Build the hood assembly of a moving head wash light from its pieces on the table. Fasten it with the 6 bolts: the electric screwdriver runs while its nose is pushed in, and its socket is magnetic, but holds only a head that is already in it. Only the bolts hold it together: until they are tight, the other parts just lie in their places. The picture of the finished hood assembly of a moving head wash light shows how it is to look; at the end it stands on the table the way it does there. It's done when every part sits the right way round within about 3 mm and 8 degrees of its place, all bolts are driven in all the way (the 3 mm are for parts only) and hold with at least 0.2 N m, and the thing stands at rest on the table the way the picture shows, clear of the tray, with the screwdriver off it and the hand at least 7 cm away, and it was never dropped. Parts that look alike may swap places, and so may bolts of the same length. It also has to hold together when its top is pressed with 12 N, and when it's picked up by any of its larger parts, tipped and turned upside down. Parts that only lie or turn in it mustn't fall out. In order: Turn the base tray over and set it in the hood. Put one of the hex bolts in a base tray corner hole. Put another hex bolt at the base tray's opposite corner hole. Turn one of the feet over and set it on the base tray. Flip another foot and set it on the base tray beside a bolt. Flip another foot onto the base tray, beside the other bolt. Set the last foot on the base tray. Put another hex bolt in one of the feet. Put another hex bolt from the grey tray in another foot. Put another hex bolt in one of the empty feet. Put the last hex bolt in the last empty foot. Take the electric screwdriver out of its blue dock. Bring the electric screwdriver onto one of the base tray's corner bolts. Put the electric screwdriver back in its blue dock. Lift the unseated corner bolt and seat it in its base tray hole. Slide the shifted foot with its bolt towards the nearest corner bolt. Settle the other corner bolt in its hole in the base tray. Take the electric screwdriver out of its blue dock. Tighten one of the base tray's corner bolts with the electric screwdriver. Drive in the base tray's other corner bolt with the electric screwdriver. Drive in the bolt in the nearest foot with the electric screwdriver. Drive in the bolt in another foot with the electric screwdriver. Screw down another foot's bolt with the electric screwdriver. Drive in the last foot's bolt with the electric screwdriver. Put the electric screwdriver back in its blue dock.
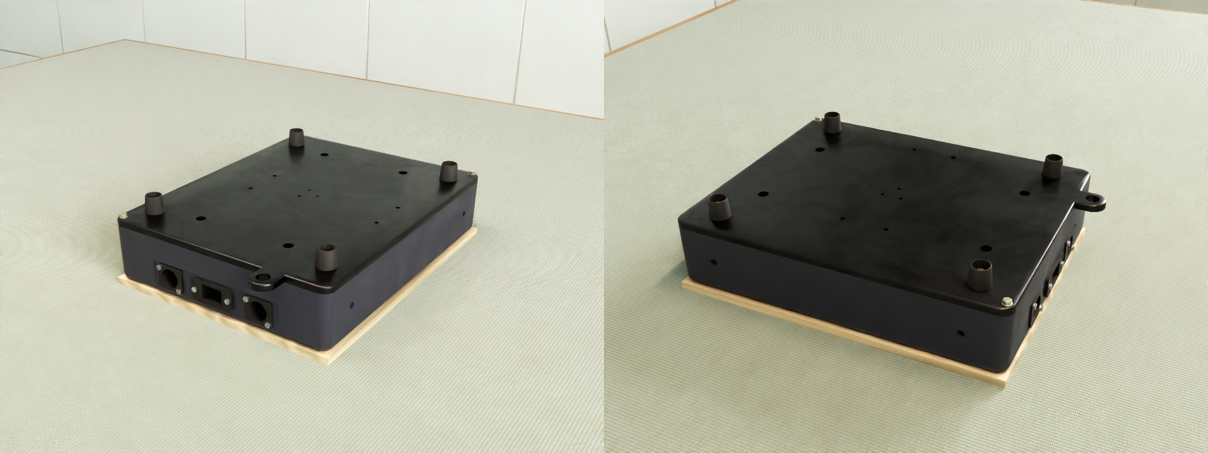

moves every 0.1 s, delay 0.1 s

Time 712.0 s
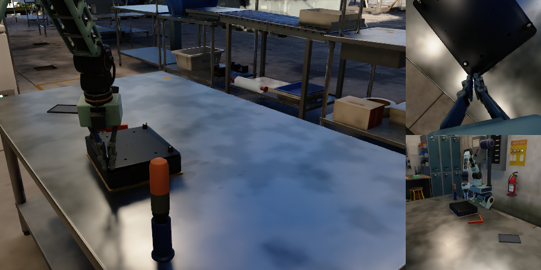C522 R440610473497598517599502510004e433481397

R500499502492500499500
R500500502492500499500
R500500502492500499500
R500501501493500499500
R501501501493501499500
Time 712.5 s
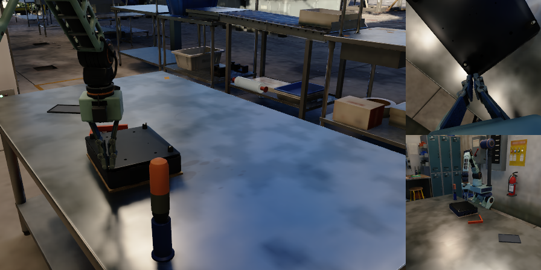C522 R440609474498600503599502510004e433485404

R501501501492500499500
R501501500494500499500
hold
R501501499
hold
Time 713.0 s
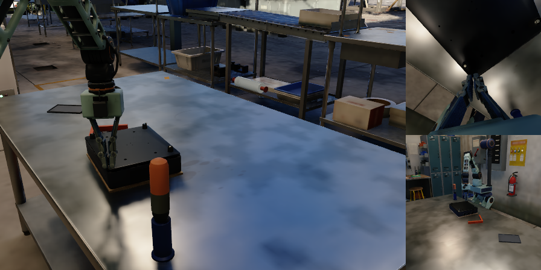C522 R439609475499600493600501509004e432488409

hold
hold
hold
hold
hold
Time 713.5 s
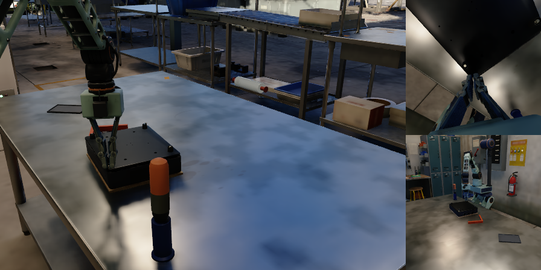C522 R439609475499600493600501509004e432488409

hold
hold
hold
hold
hold
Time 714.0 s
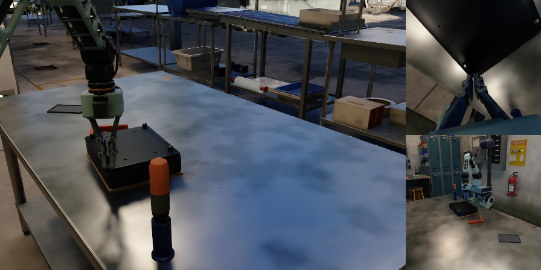C522 R439609475499600493600501509004e432488409

hold
hold
hold
hold
hold
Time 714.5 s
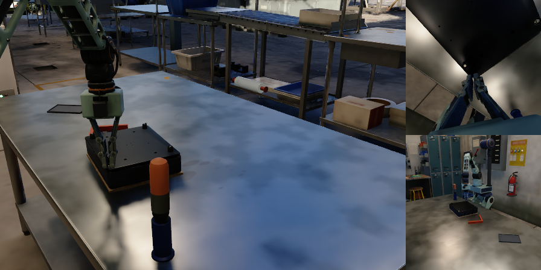C522 R439609475499600493600501509004e432488409

hold
hold
hold
hold
hold
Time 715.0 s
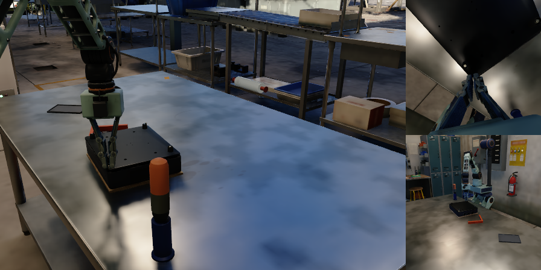C522 R439609475499600493600501509004e432488409

hold
hold
hold
hold
hold
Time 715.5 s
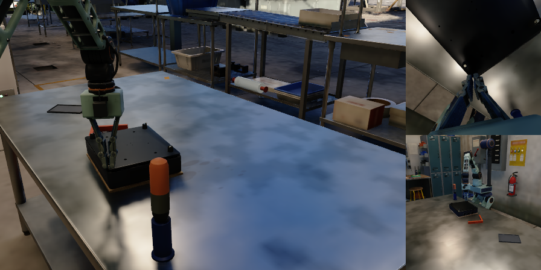C522 R439609475499600493600501509004e432488409

hold
hold
hold
hold
hold
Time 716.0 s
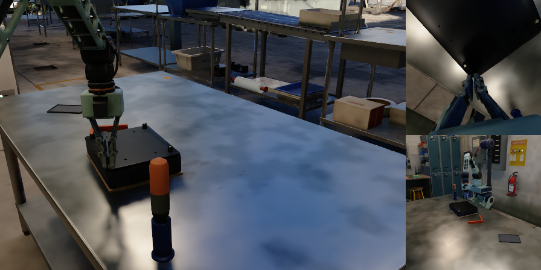C522 R439609475499600493600501509004e432488409

hold
hold
hold
hold
hold
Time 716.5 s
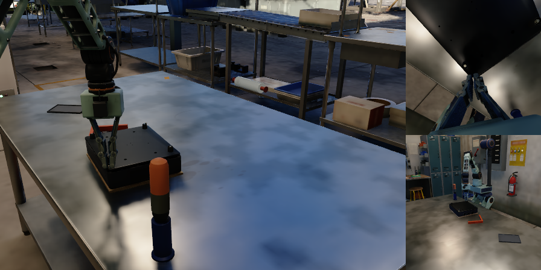C522 R439609475499600493600501509004e432488409

hold
hold
hold
hold
hold
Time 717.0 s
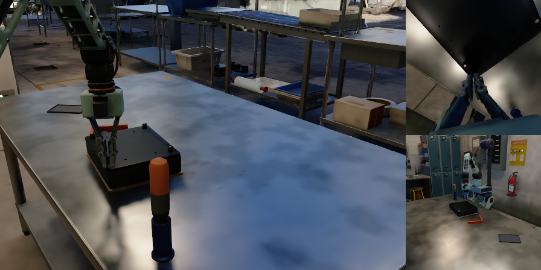C522 R439609475499600493600501509004e432488409

hold
hold
hold
hold
hold
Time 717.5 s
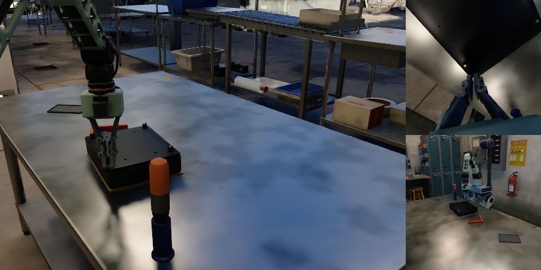C522 R439609475499600493600501509004e432488409

hold
hold
hold
hold
hold
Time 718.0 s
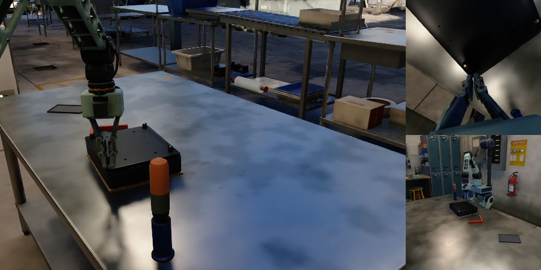C522 R439609475499600493600501509004e432488409

hold
hold
hold
hold
hold
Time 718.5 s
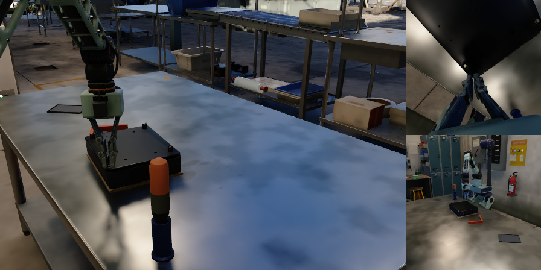C522 R439609475499600493600501509004e432488409

hold
hold
hold
hold
hold
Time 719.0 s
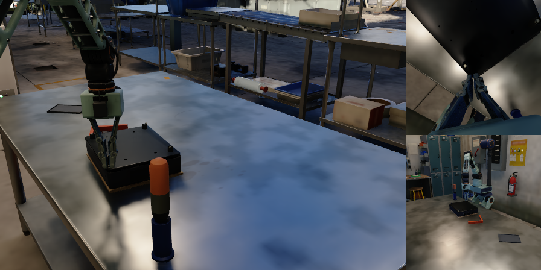C522 R439609475499600493600501509004e432488409

hold
hold
hold
hold
hold
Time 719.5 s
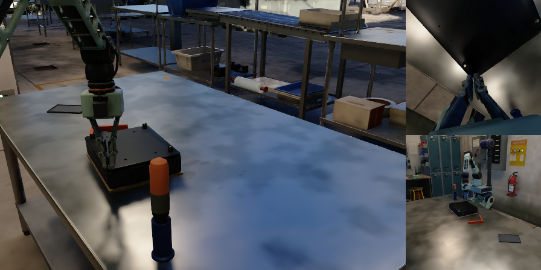C522 R439609475499600493600501509004e432488409

hold
R501501499500498500500
R500501499500491500500
R500501499500484500500
R500501499500482500500
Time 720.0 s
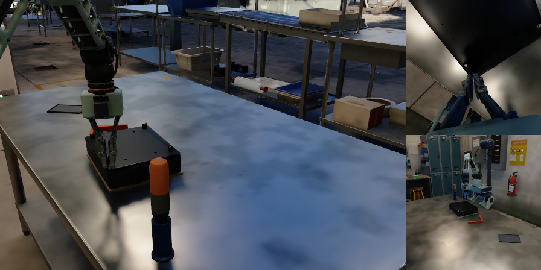C522 R439609475500600493599501515004e433488409

R500501499500481500500
R500501499499481500500
R499501499499487500500
R500501500500501500500
R501501500500513500500
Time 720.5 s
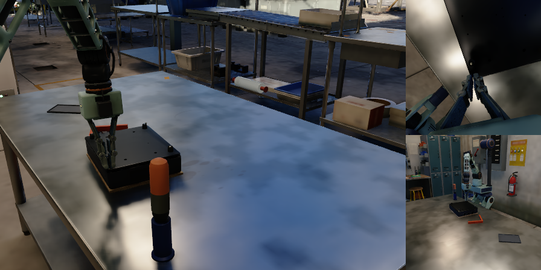C522 R439609475502600492589501545004e434488408

R501501500500518500500
R501501500500518500500
R501501500500518500500
R501501500500519500500
R501501500500519500500
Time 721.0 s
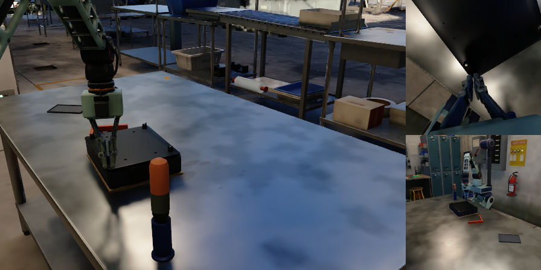C522 R440609475499600492599502514004e433489409

R501501500500518500500
R501501500500518500500
R501501500500519499500
R501501500500519499500
R502501500500514500500
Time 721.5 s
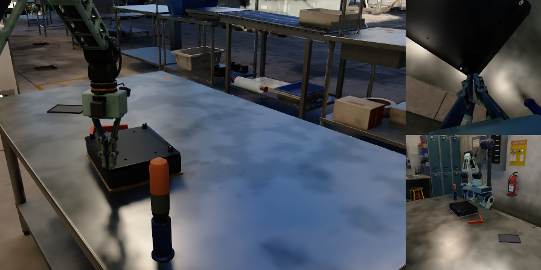C522 R440609474497600493598502479004e431488409

R501501500500500500500
R500501500500488499500
R500501500500482499500
R500501500500481500500
R500501500500481501500
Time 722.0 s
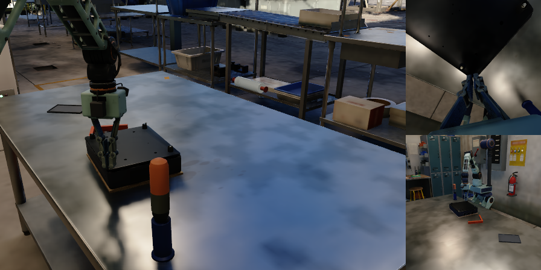C522 R440609474498600493600501490004e431488409

R500501500500481500500
R500501500500481500500
R500501500500481500500
R500501500500482500500
R499500500500482500500
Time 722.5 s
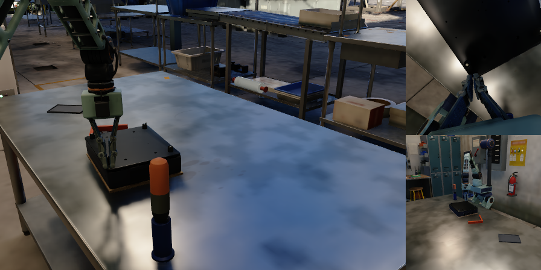C522 R440609475500600492598502522004e433489409

R499500500500481500500
R500500500500486500500
R500500500500500500500e504501499
R500500500500513500500
R500500500500518500500
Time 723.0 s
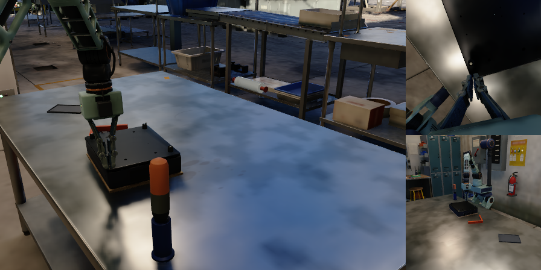C522 R439609475502600492591502541004e434489408

R500500500500519500500
R501500500500518500500
R501500500500518500500
R501500500500518500500
R501500500500518500500
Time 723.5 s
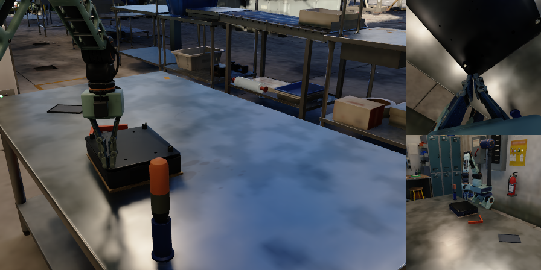C522 R440609475499600492600502507004e433489409

R501500500500519500500
R501500500500518499500
R501500500500518499500
R502500500500514500500
R501500501500499500500
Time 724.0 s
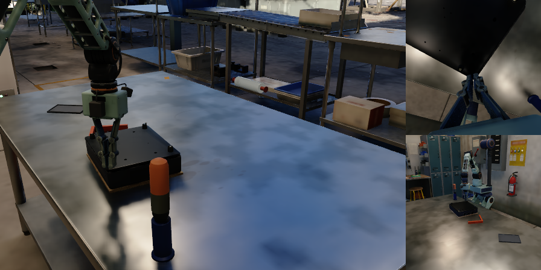C522 R440609474496600494596502473004e432488409

R501500501500487499500
R500500501500482499500
R500500500500481500500
R500500500500481500500
R500500500500483500500
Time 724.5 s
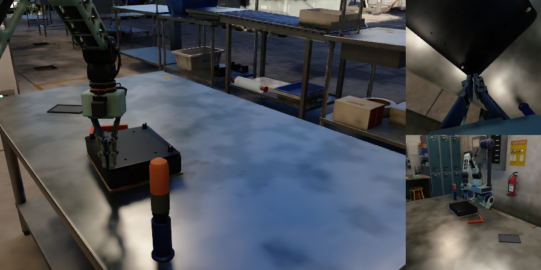C522 R440609475498600492600502497004e432489409

R500500500500490500500
hold
hold
hold
hold
hold
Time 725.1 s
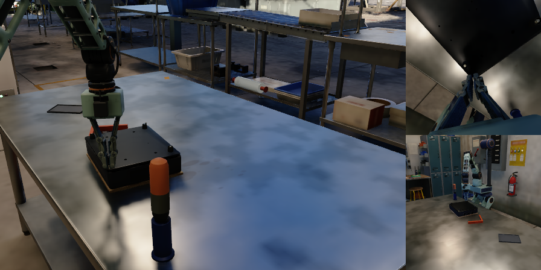C522 R440609475499600492600502510004e433489409

hold
hold
hold
hold
hold
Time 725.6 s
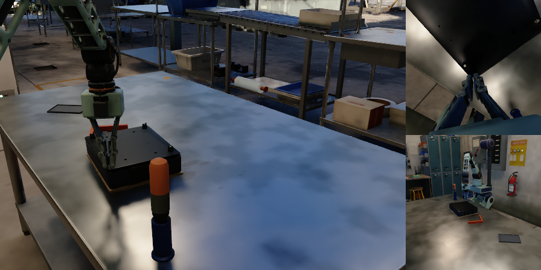C522 R440609475499600492600502510004e433489409

hold
hold
hold
hold
hold
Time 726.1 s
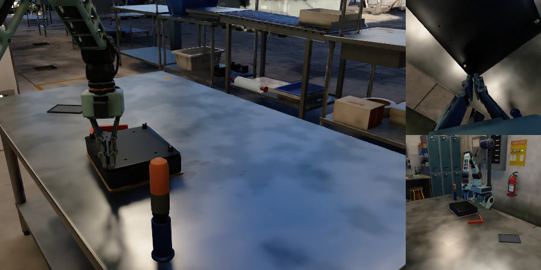C522 R440609475499600492600502510004e433489409

hold
hold
hold
hold
hold
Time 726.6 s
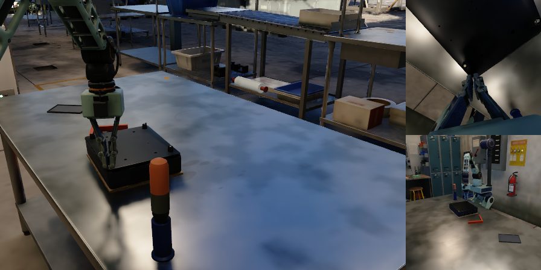C522 R440609475499600492600502510004e433489409

hold
hold
hold
hold
hold
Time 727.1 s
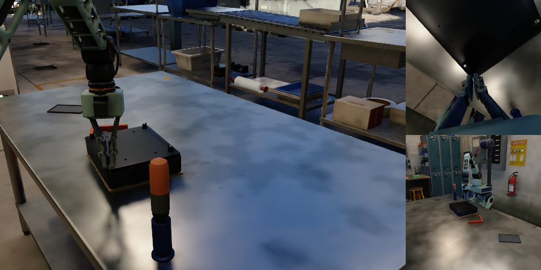C522 R440609475499600492600502510004e433489409

hold
hold
hold
hold
hold
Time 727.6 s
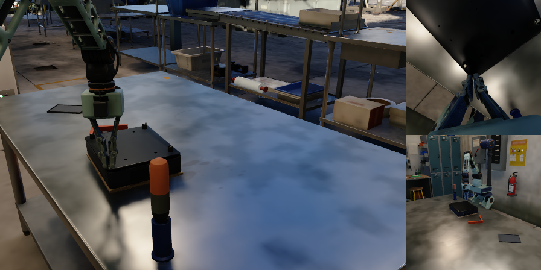C522 R440609475499600492600502510004e433489409

hold
hold
hold
hold
hold
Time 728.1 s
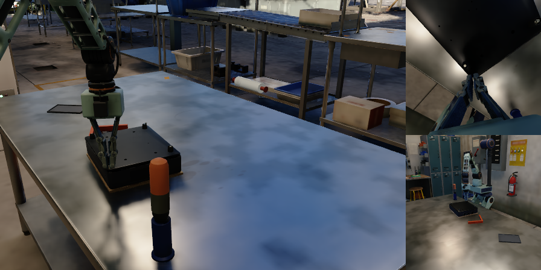C522 R440609475499600492600502510004e433489409

hold
hold
hold
hold
hold
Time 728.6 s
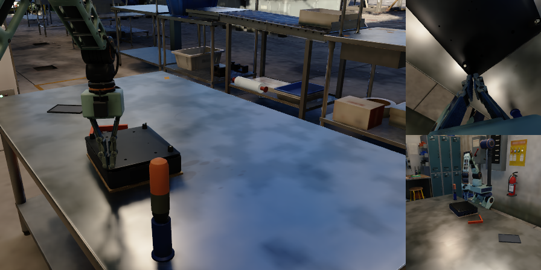C522 R440609475499600492600502510004e433489409

hold
hold
hold
hold
hold
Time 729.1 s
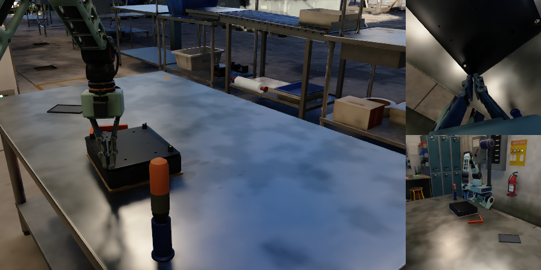C522 R440609475499600492600502510004e433489409

hold
hold
hold
hold
hold
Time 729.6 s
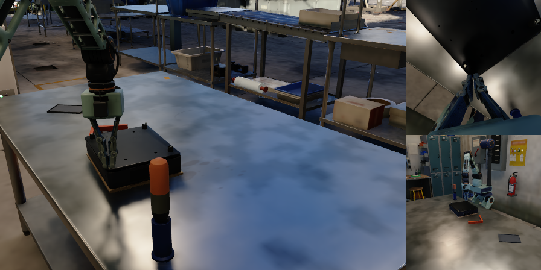C522 R440609475499600492600502510004e433489409

hold
hold
hold
hold
hold
hold
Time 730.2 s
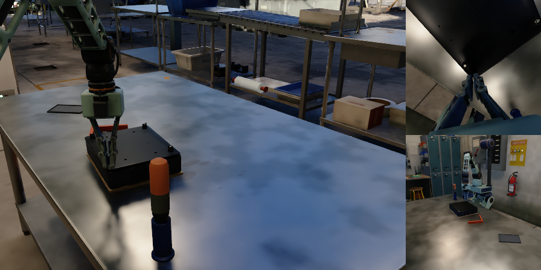C522 R440609475499600492600502510004e433489409

hold
hold
hold
hold
hold
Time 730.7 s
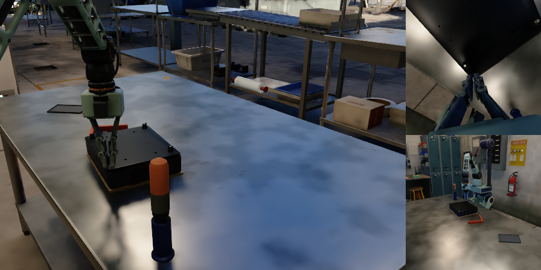C522 R440609475499600492600502510004e433489409

hold
hold
hold
hold
hold
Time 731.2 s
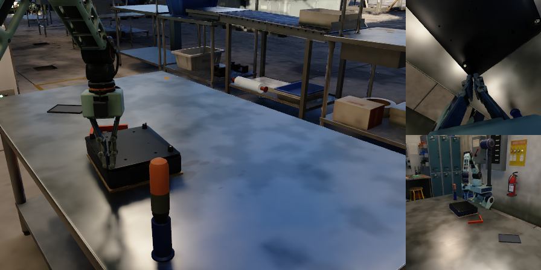C522 R440609475499600492600502510004e433489409

hold
hold
hold
R500500500500498500500
R500500500501491500500
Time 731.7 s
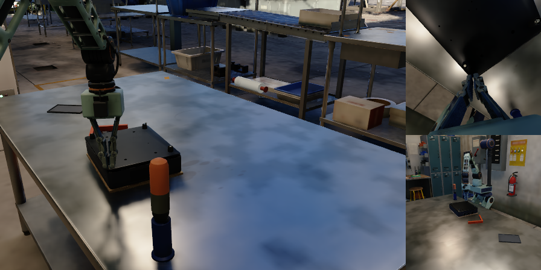C522 R440609475499600492599502510004e433489409

R499500500501485500500
R499500500500483500500
R499500500500482500500
R499500500500481500500
R499499500500486500500
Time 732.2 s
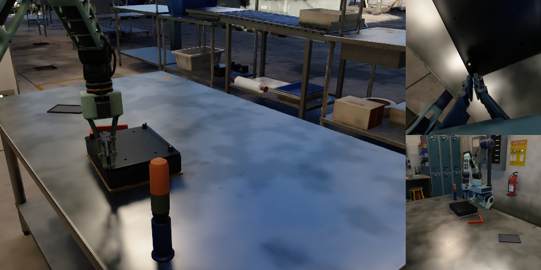C522 R439609475501600493592501538004e434488408

R500500500500501500500
R500500500500513500500
R500499500500517500500
R500499500500518500500
R501500500500519500500
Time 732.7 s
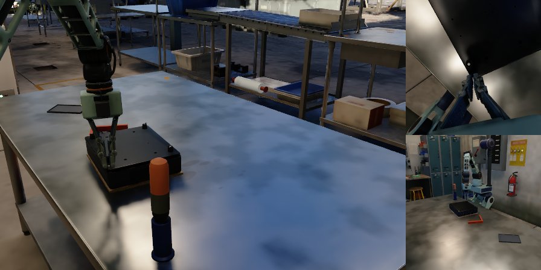C522 R439609475501600493596501528004e433488408

R501500500500519500500
R501500500500518500500
R501500501500518500500
R501500500500518500500
R501500500501518500500
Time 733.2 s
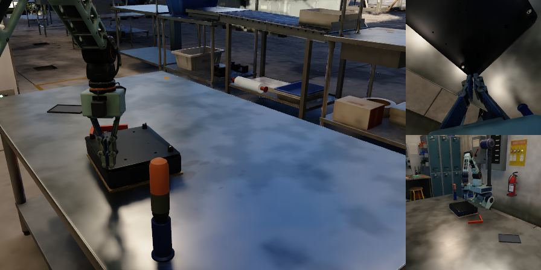C522 R440609475498600493600501492004e432488409

R501500500501518500500
R500500500500513500500
R500500501500499500500
R500500500500487500500
R500499500500482500500
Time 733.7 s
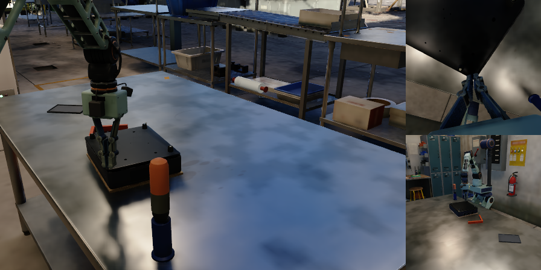C522 R440609474497600494597502477004e431488409

R499499501500482500500
R499500500500482500500
R499501500500482500500
R499500500500482500500
R499500500500481500500
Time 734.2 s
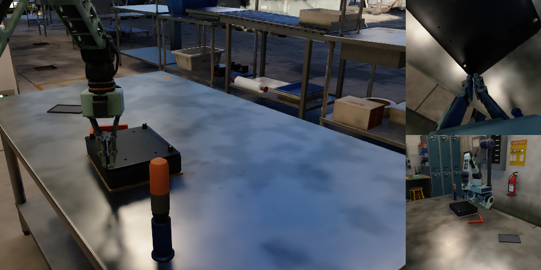C522 R439609475499600493599501511004e432488409

R499500499500481500500
R499500499500482500500
R499500499500482500500
R499500499500487500500
R500500500500500500500
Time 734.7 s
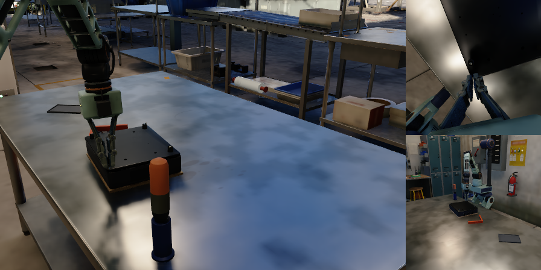C522 R439609475502600493591501542004e434488408

R500500500500513500500
R501500500500518500500
R501500500500518500500
R501500500500518500500
R501500501500519500500
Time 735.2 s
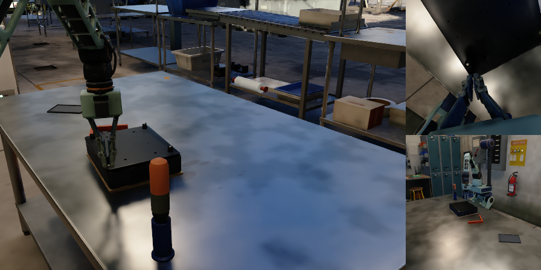C522 R439609474501600493597501524004e433488408

R501499501500519500500
R501499500500518500500
R501500500500518500500
R500500500500518500500
R500500500500518500500
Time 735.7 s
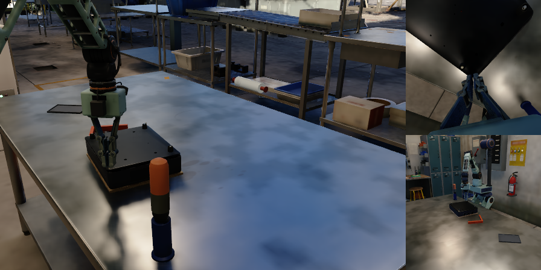C522 R440609474498600493599501486004e431488409

R500500500500514500500
R500500500500500500500
R500500500500487500500
R500500500500482500500
R500501500500481500500
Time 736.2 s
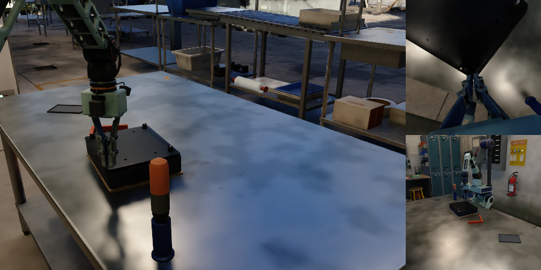C522 R440608474497600493598501480004e431488409

R499500500500481500500
R499500500500484500500
R499500500500491500500
R500500500
hold
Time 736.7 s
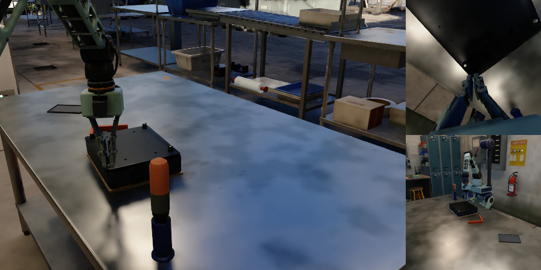C522 R439609475500600493600501509004e432488409

hold
hold
hold
hold
hold
